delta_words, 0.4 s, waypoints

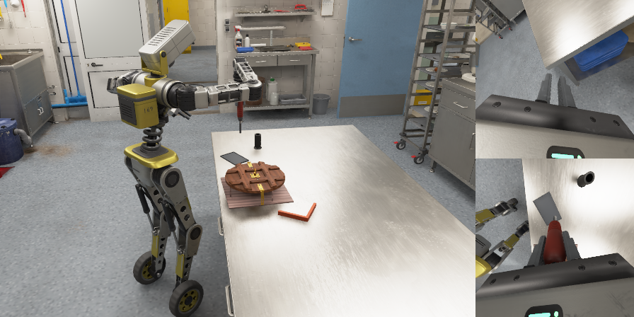R 3 604 2001, 0 100 0, 92 0 38, 31. L -322 788 2339, 76 64 10, -36 54 -76, 14. Base. Camera 926, -1 42 91, 100 1 0

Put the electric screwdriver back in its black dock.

R right 5 up 1 near 8 cw 1 close 31 L right 12 near 2 cw 1 B500500622
